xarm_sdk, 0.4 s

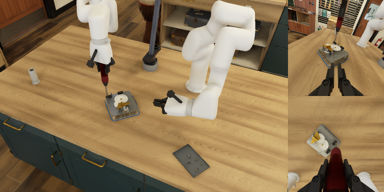R 423 -70 1014, -1 -1 -100, 0 -100 1, 36. L 404 223 877, 2 -98 -19, -97 -7 25, 8. Camera 1240 533 1739, -67 -31 -68, -43 90 0
right.set_servo_cartesian([423.2, -70.4, 1013.6, 179.6, 0.4, 0.2])
right.set_gripper_position(344)
left.set_servo_cartesian([404.4, 222.9, 877.3, 127.7, -71.9, -35.2])
left.set_gripper_position(76)

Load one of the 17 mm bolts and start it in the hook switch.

right.set_servo_cartesian([422.4, -71.4, 1015.0, 179.8, 0.3, 0.2])
right.set_gripper_position(194)
left.set_servo_cartesian([404.3, 222.8, 877.3, 127.7, -71.9, -35.2])
left.set_gripper_position(86)
